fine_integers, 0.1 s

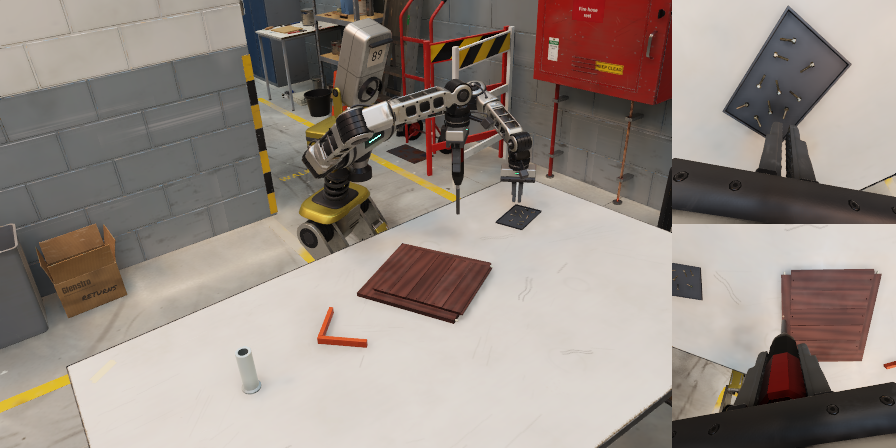R 465 -116 323, 0 0 -100, 28 -96 0, 32. L 513 248 55, -1 2 -100, -95 -30 0, 7. Base. Camera 1095 -1466 982, -55 68 -49, 81 58 -11
46462,-11644,32295,31106,4388,12,3218,51344,24803,5509,-25250,18494,311,660,0,0,0

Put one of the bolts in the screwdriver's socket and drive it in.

46428,-11635,32398,31104,4387,12,0,51255,24923,5387,-25062,18742,322,830,0,0,0
